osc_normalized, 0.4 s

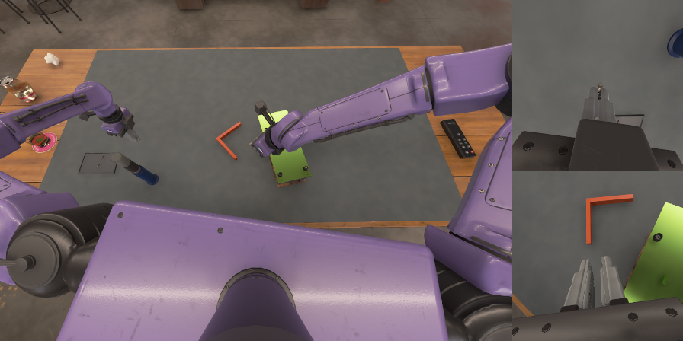R 405 53 185, 26 46 -85, 84 -54 -3, 14. L 420 542 83, -7 2 -100, -100 0 7, 2. Base. Camera 104 9 726, 36 5 -93, 14 -99 0

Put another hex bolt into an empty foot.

[-0.031, 0.212, -0.162, 0.120, -0.111, 0.112, 0.69, 0.089, -0.564, 0.049, -0.133, 0.000, -0.136, 1.00, 0.000, 0.000, 0.000]
